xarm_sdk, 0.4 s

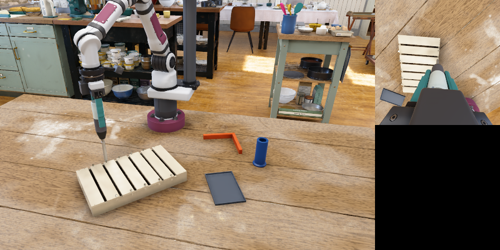R 388 -94 960, 0 0 -100, -73 -69 0, 35. Camera 1113 360 1376, -86 -20 -47, -23 97 0
arm.set_servo_cartesian([387.7, -94.1, 960.4, -179.9, -0.2, -46.6])
arm.set_gripper_position(370)

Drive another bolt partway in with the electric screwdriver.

arm.set_servo_cartesian([388.3, -96.2, 959.1, -179.8, -0.1, -46.6])
arm.set_gripper_position(11)
